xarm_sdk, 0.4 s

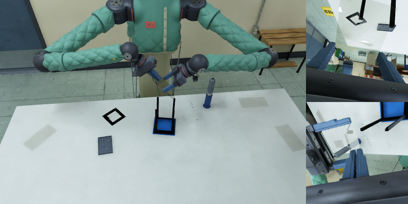R 598 -39 321, 11 65 -75, -13 -74 -66, 2. L 616 -4 294, -12 -73 -67, 99 -17 0, 85. Base. Camera 1534 -140 1114, -69 5 -72, 8 100 -1
right.set_servo_cartesian([598.2, -39.4, 321.2, -138.4, 0.0, -9.9])
right.set_gripper_position(14)
left.set_servo_cartesian([615.9, -3.6, 294.4, 179.6, 47.8, 79.9])
left.set_gripper_position(660)
base.move(0.0, 0.0, 0.0)

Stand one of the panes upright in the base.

right.set_servo_cartesian([598.3, -39.1, 321.3, -138.2, 0.1, -10.1])
right.set_gripper_position(2)
left.set_servo_cartesian([615.9, -4.5, 294.0, 179.0, 47.8, 79.4])
left.set_gripper_position(826)
base.move(0.0, -0.2, 0.0)
